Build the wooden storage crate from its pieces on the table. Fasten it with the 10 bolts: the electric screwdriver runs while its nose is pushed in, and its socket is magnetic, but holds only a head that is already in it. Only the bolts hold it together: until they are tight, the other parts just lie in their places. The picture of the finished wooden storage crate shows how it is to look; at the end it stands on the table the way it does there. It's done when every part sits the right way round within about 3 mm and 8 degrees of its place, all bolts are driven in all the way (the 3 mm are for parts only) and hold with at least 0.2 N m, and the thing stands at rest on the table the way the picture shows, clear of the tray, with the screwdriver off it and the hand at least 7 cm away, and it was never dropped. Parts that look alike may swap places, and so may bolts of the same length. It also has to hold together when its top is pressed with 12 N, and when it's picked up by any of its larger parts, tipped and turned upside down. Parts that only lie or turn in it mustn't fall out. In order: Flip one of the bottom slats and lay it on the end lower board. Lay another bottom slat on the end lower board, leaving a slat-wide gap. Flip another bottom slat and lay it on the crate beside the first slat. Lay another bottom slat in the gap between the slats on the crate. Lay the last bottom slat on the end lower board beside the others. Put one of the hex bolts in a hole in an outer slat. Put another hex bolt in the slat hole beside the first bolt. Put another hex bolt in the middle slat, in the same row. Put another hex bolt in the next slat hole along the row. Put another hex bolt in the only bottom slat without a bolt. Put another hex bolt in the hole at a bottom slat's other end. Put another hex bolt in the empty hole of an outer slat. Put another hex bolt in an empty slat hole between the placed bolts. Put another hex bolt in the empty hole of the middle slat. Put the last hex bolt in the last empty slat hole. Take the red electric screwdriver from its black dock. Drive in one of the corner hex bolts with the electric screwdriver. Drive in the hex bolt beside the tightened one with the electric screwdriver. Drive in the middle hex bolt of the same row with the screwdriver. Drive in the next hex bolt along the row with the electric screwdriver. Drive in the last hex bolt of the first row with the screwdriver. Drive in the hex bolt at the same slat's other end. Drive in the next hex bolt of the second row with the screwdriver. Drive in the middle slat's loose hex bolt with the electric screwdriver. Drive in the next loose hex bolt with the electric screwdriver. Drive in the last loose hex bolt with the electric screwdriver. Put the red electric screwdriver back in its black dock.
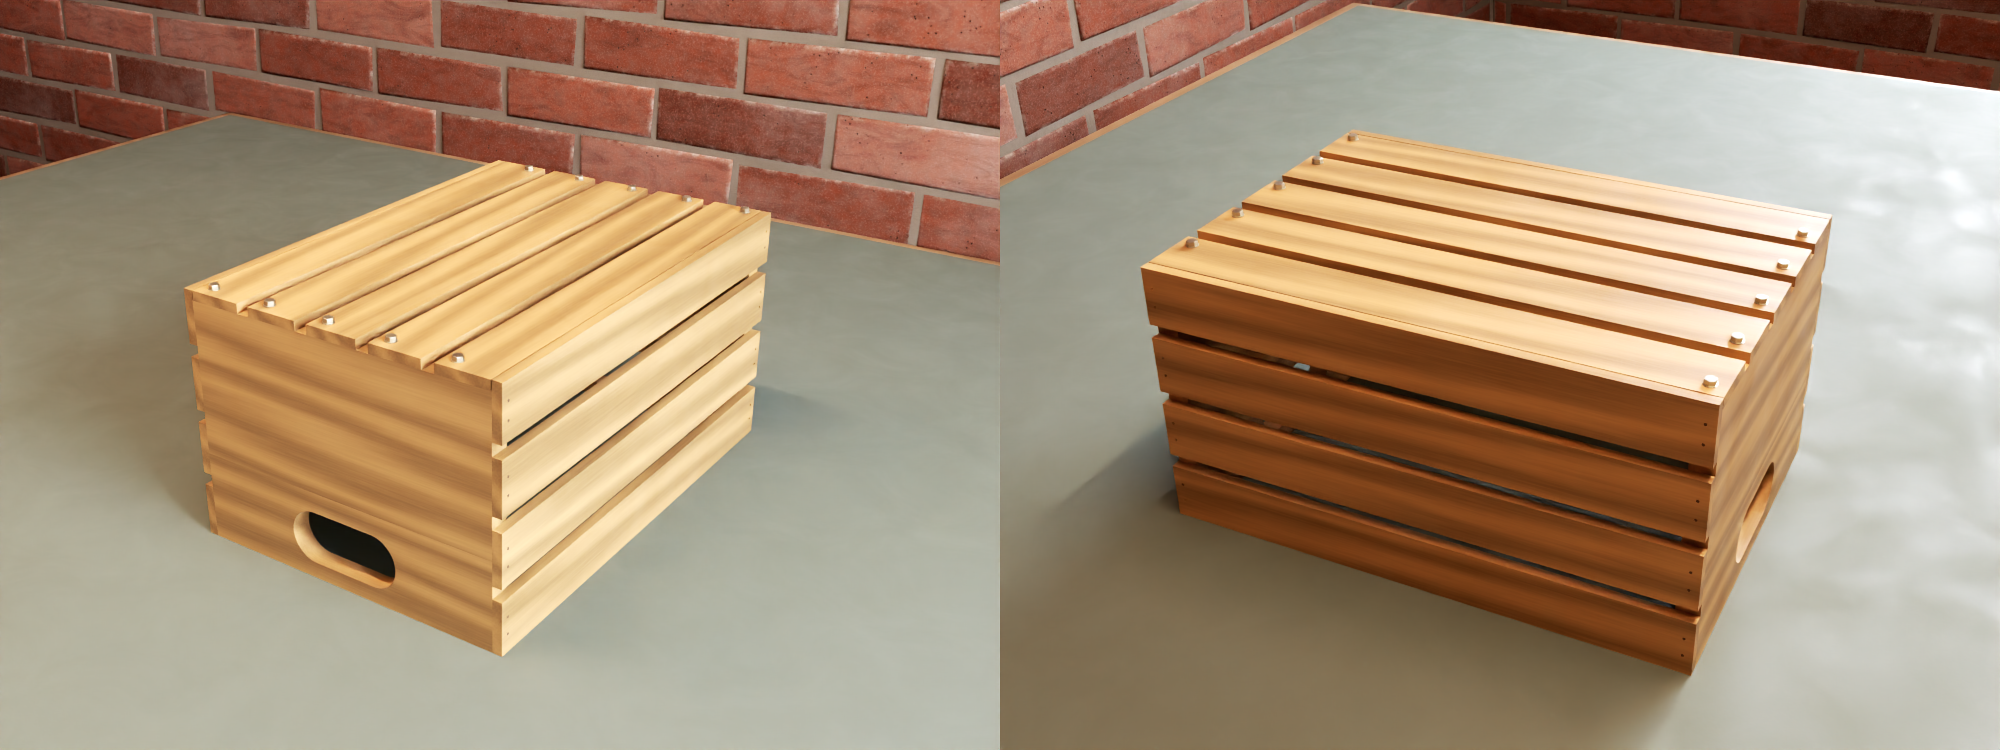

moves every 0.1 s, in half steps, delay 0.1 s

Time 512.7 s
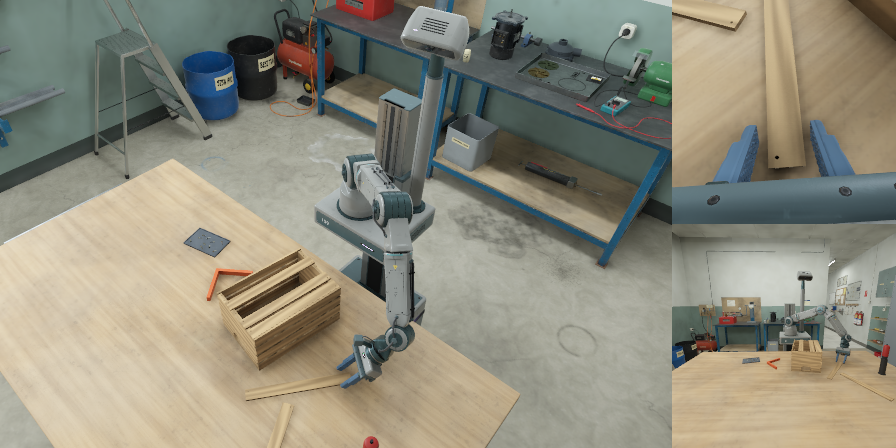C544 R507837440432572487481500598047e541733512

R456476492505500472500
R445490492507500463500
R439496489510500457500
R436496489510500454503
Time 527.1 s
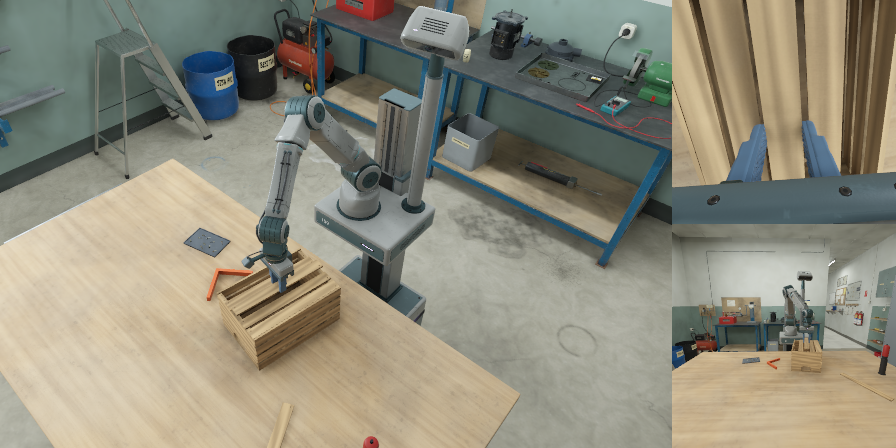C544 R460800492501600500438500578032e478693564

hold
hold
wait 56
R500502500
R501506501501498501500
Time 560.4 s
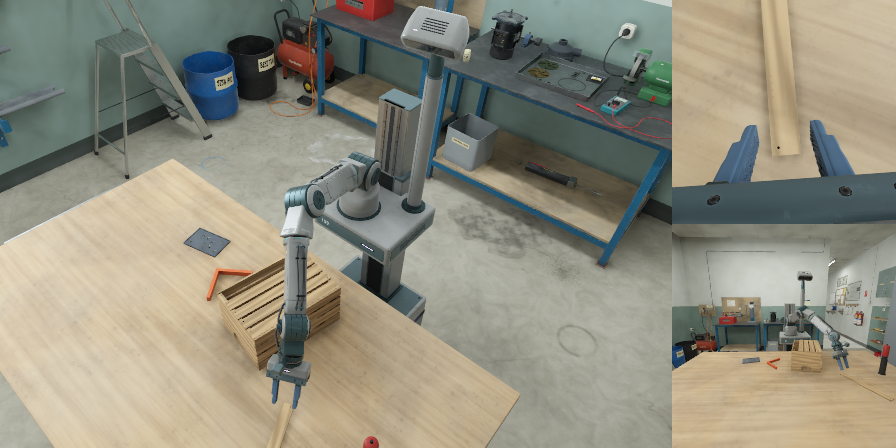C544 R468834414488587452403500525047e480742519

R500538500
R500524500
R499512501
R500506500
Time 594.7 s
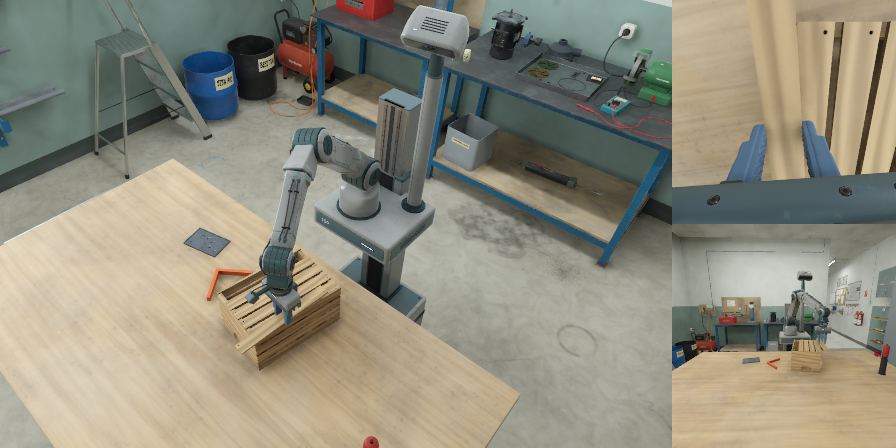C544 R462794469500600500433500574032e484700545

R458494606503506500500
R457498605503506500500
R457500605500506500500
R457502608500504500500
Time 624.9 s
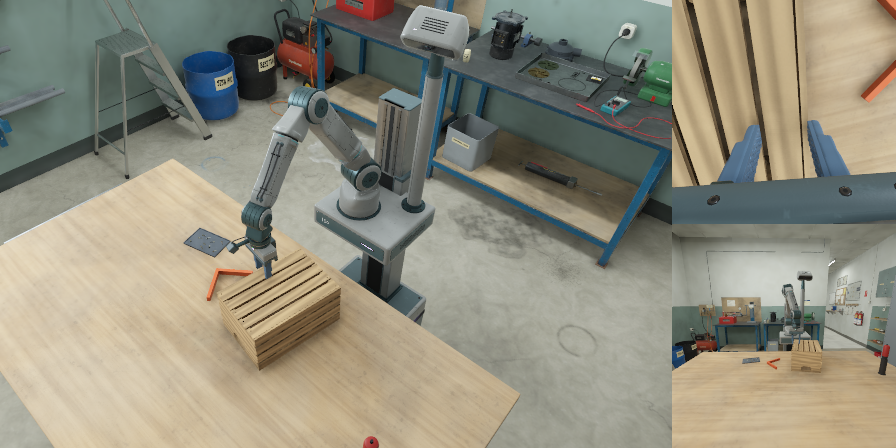C544 R446799508501600500438501578035e482688570

R449476461500500500485
R430490446
R419500438500500500488
R414506433
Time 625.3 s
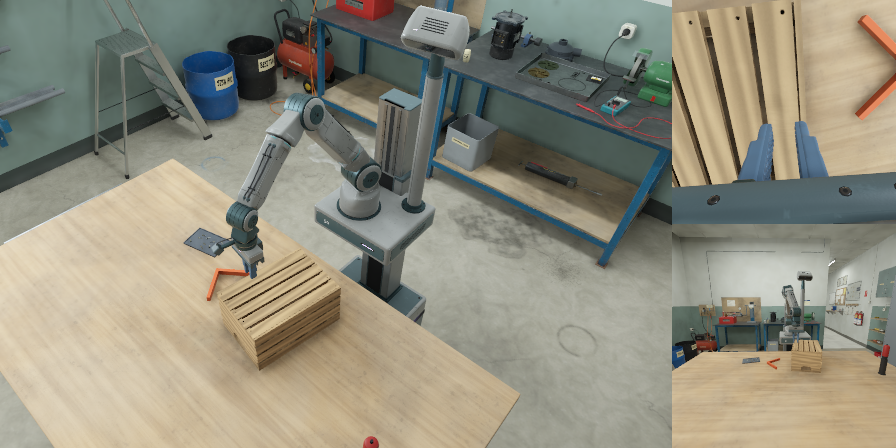C544 R433795498501600500438501578005e475695564

R427512443500500503494
R446518458
R468524476
R485526486
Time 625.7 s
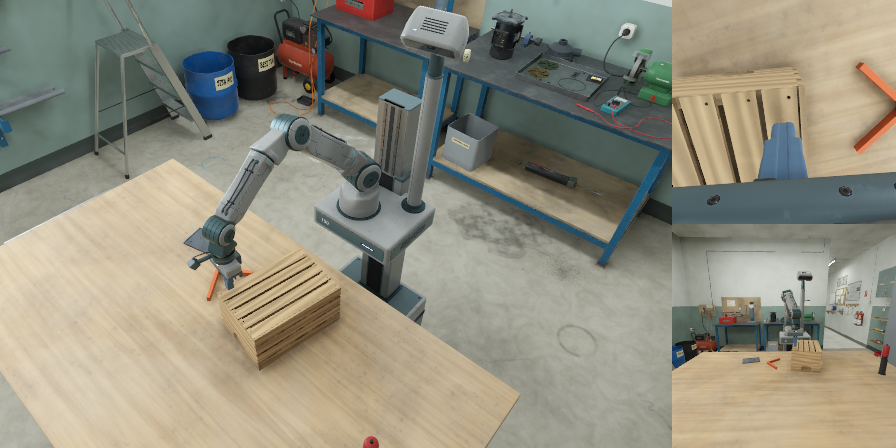C544 R422799489500600500438500578000e468705556

R498522496
hold
hold
hold
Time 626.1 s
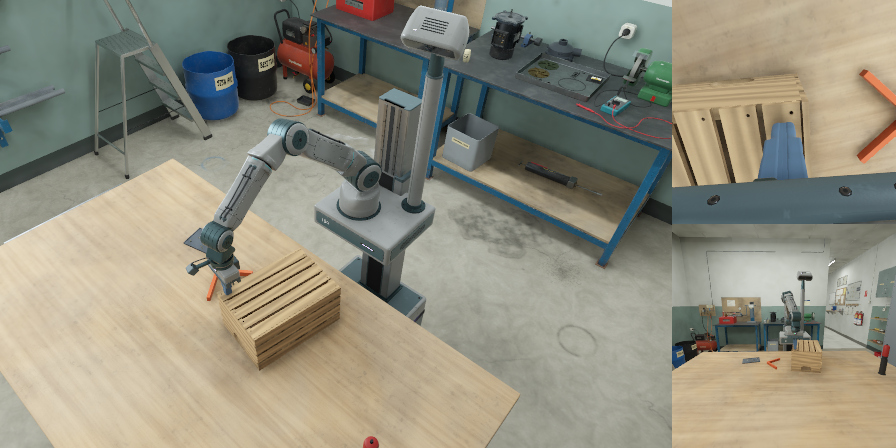C544 R422802489500600500438500578000e467706555

hold
R500500500
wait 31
R500502500
R500504497
R501506496
R500506497
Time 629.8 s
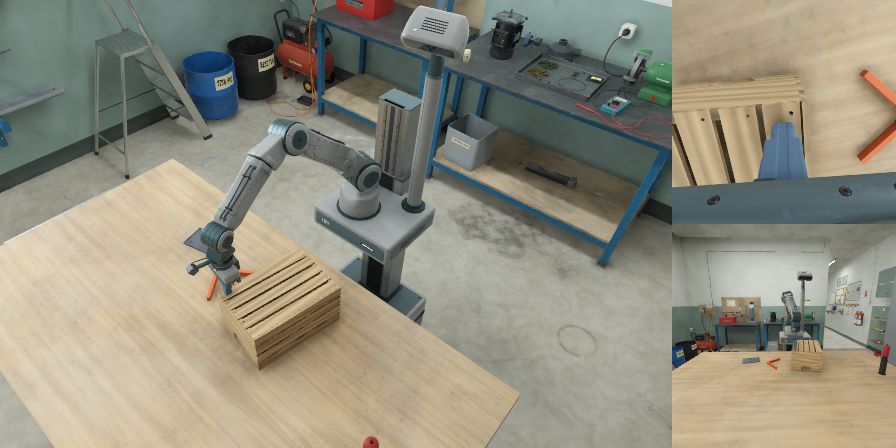C544 R422802488500600500438500578000e467707555

hold
R500504500
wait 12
R499504501
R499504504
R497502506
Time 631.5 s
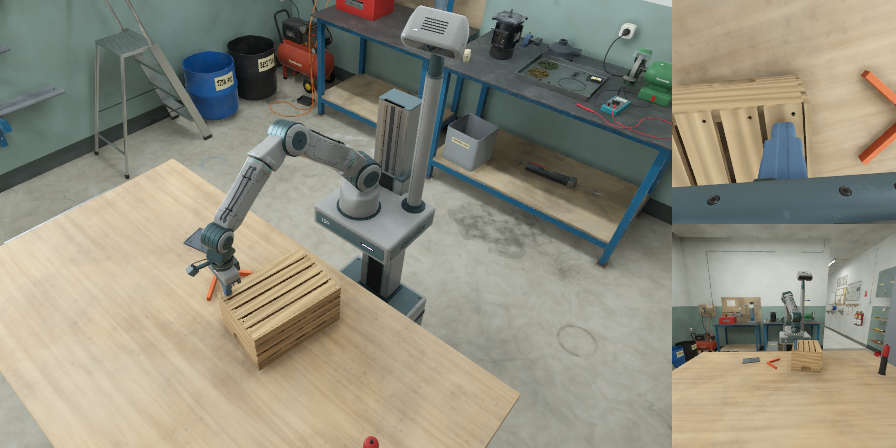C544 R422802488500600500438500578000e467707555

R497500506
R500494503
R503490500
R501492499
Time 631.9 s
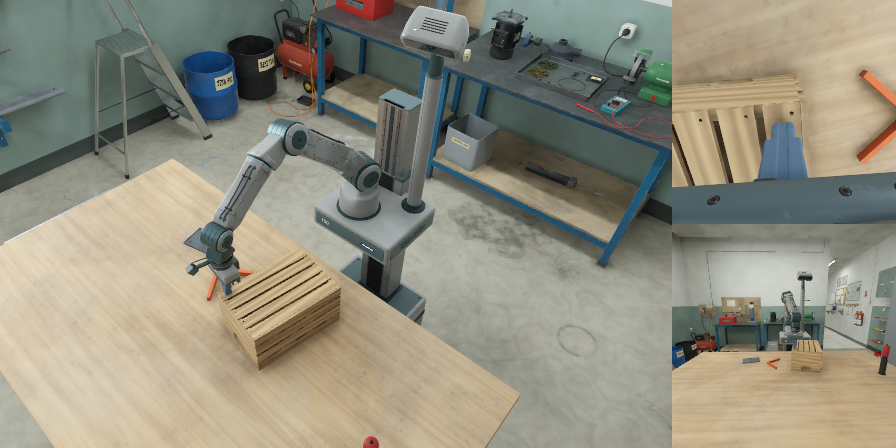C544 R422801489500600500438500578000e467706555

hold
hold
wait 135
R500492503
R499476504500504500500
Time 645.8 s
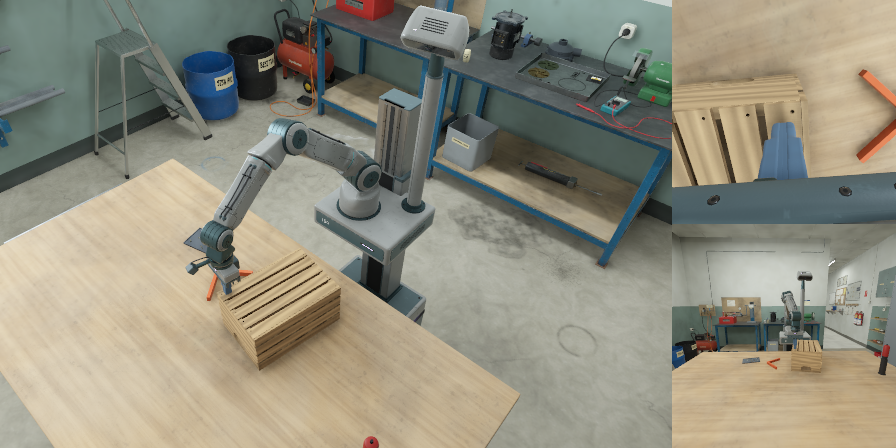C544 R421801489500600500438500578000e467706556

R495466511500514500500
R490472529500534500500
R483486547500554500500
R479494560500566500500
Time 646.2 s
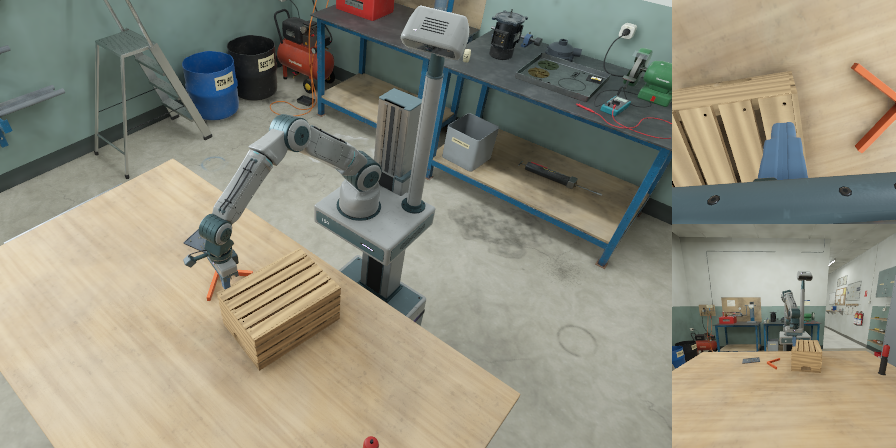C544 R420796493500600500451500587000e469702559

R477494563500570500500
R478496564500572500500
R481496564500574500500
R482496563500574500500
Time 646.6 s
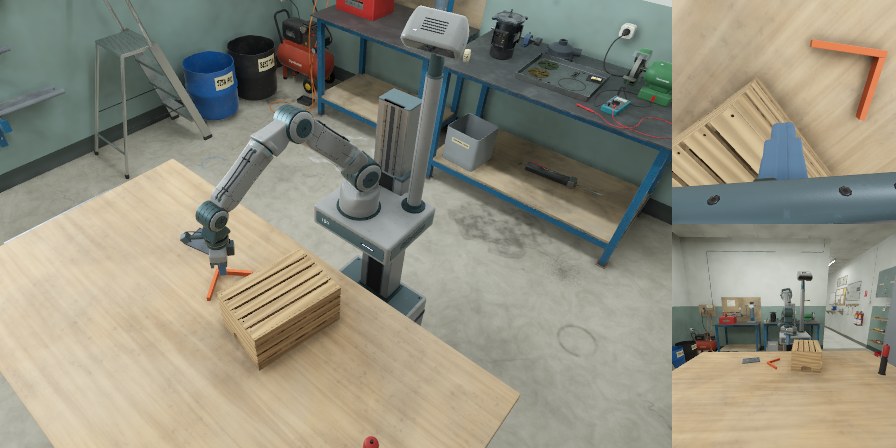C544 R416795505500600500498500600000e471698563

R479496563500572500500
R477496563500572500500
R478496564501572499514
R479496563499572499507e510488510
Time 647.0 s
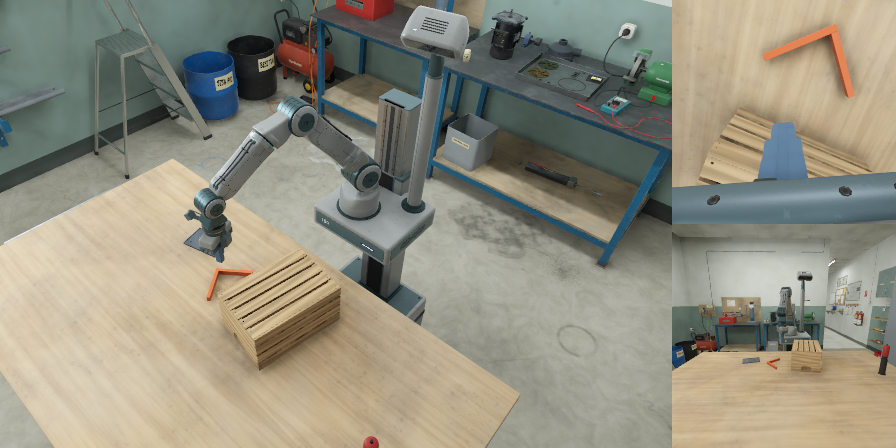C544 R411794518500600499547501588000e473694567

R479500563500572500505
R479500563500572500500
R479500563500572500504
R481498564500572500500
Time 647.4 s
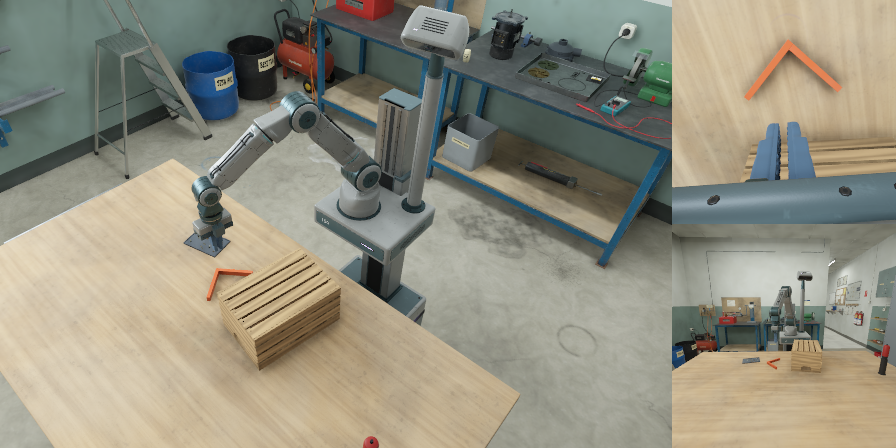C544 R407794530500600499584501554008e475693569

R482502563500572500500
R481508561501572499500
R479514563501572499503
R478520564500572500500
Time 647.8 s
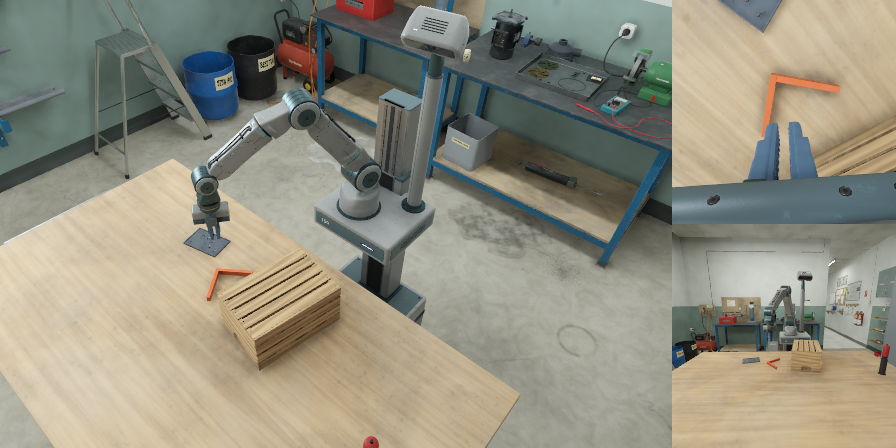C544 R403795543500600500600500506011e474692570

R479528566500572500500
R478536564500572500500
R477542563500572500500
R478550562500572500500
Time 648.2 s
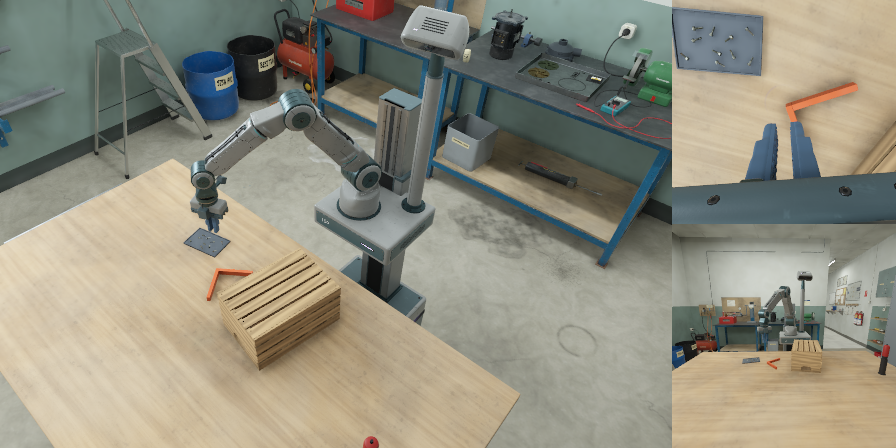C544 R399801556500600500590500457011e471695571

R479560563500572500504
R479572563500572500500
R477580563500572500497
R478584564500572500500e450552489
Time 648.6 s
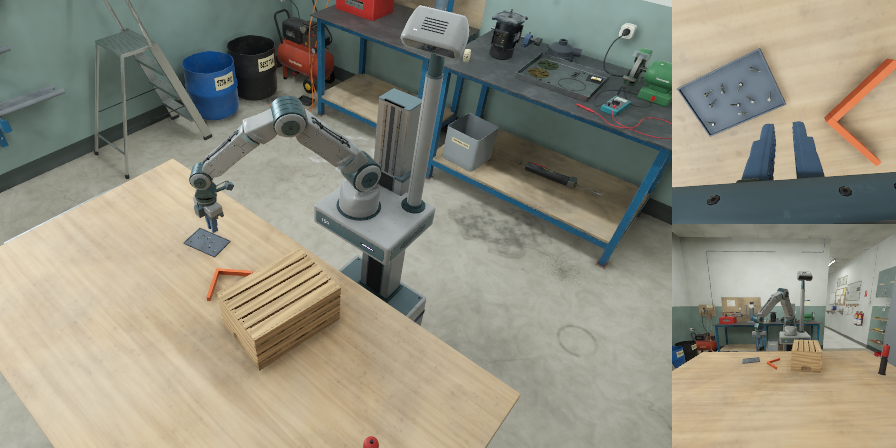C544 R394814569500600500557500418015e462702570

R478582562501568501500
R483574550501556501500
R488564536500542500500
R495554520500524500500
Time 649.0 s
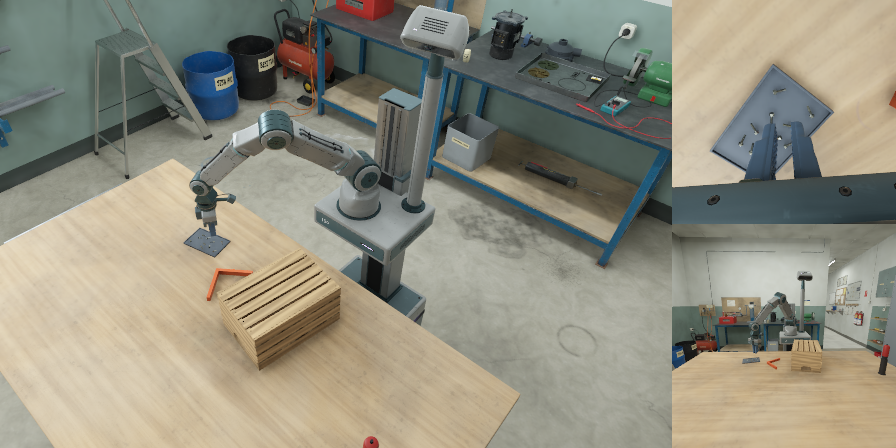C544 R390831580500600500514500401012e453712569

R497546509500510500500
R500540500
R500532500
R501522499499500501500
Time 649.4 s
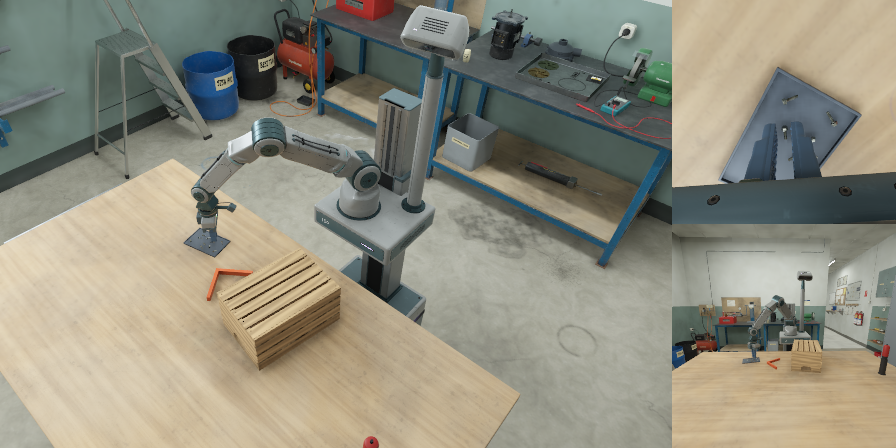C544 R390839582500600500510500400012e449717569

R501510501
hold
hold
hold
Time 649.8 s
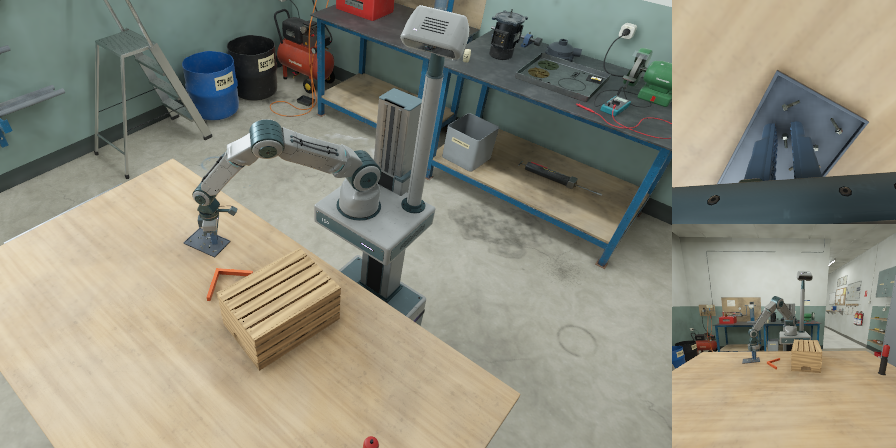C544 R390841582500600500509500400012e449718570

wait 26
R500504500
R500506500
R501506499
hold
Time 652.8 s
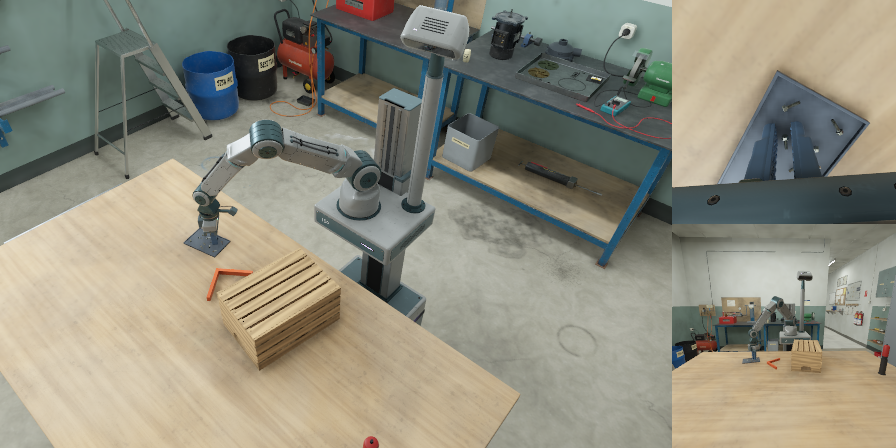C544 R390842582500600500510500400012e449718570

hold
R500500500500500500487
hold
hold
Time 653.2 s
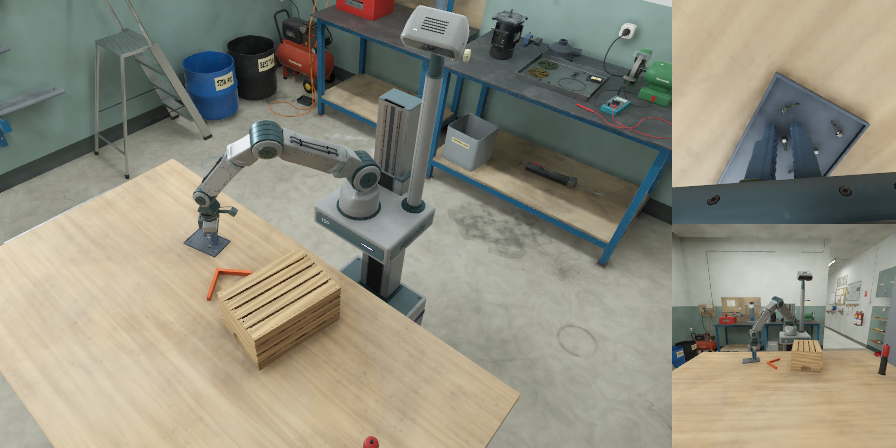C544 R390842582500600500510500400006e449718569

hold
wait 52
R500488500
R501470499
R510450493503494503500
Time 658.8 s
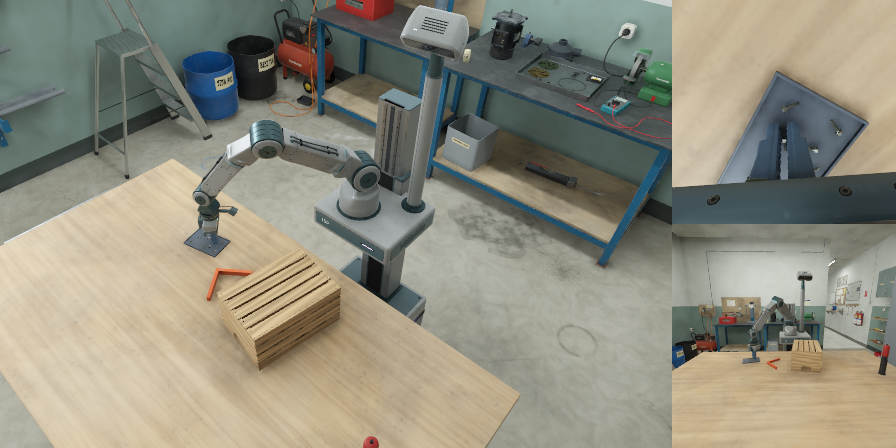C544 R390840581500600500510500400006e450717569

R521438487506488505500
R537430472512478508500
R555426459516468512500
R566422450520462513500
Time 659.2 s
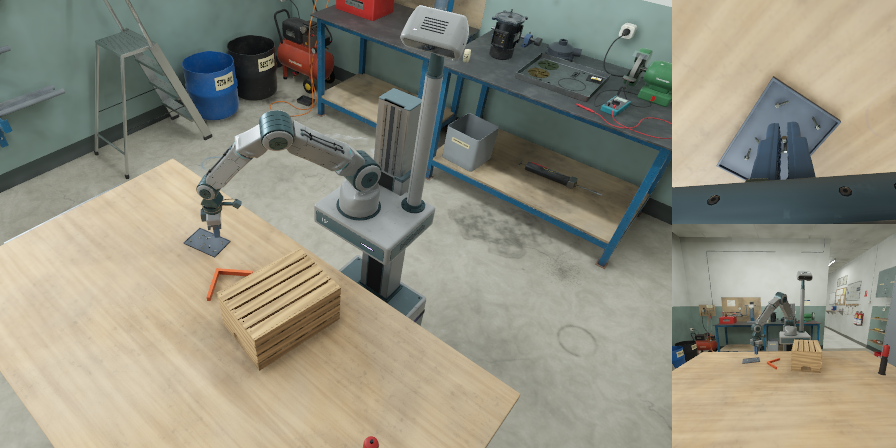C544 R399824575491599507527509404006e462705565

R569422447522462512500
R568422448523462511500
R566424447523462511500
R569428447526460510500
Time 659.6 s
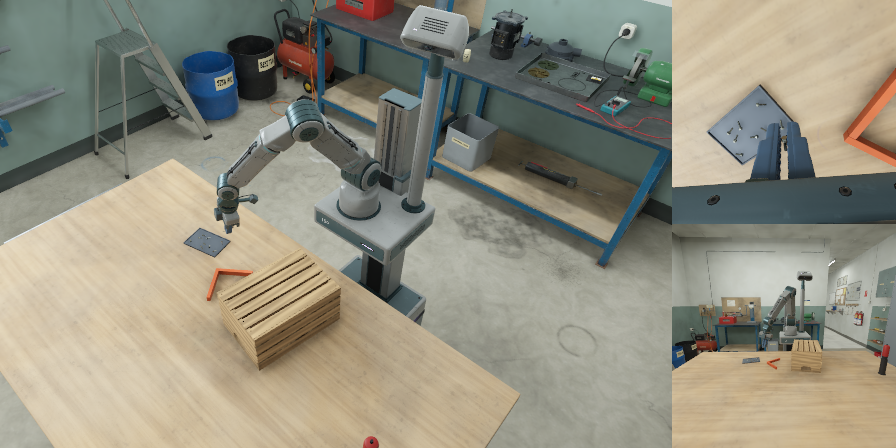C544 R411810566481597517547524415006e485692557

R572434444530458509500
R576442440533458509500e622480464
R579448434534458507500
R581456431538458506500
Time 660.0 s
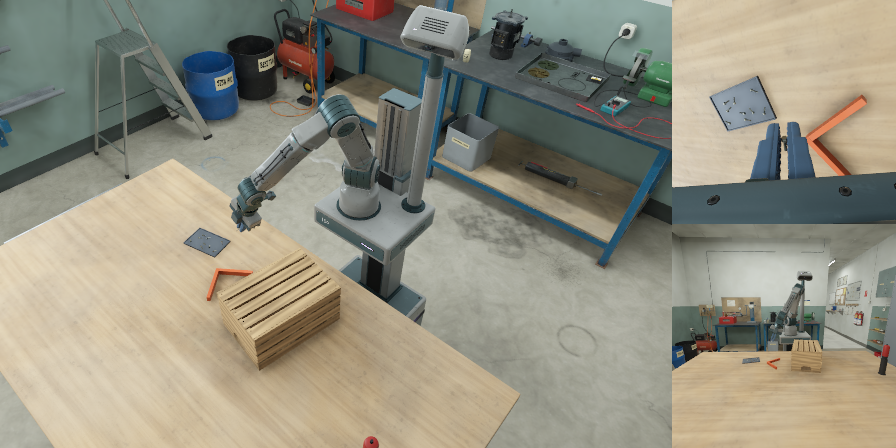C544 R428797553467589531568545443006e509687552

R581464431540456504500
R583474427543456504500
R584484425544458503500
R585492424547462500500e584534458
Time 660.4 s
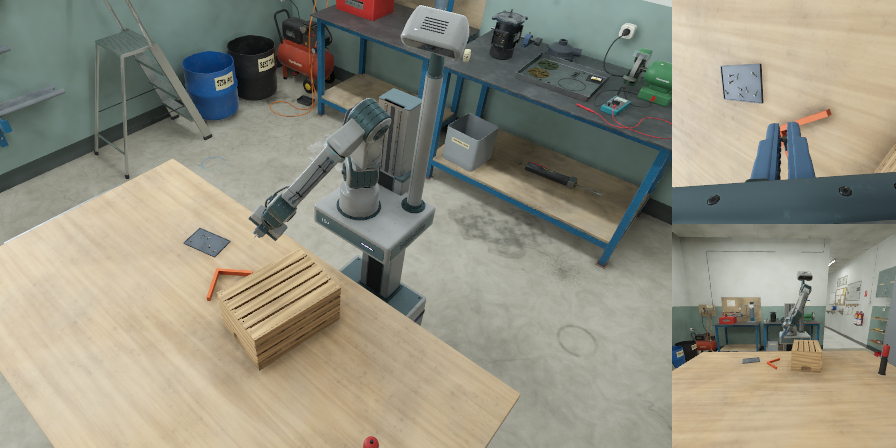C544 R445792538453577543579559481006e528689547

R584496425548462498500
R585498426549464497500
R585498429551466496500
R587498431552468494500
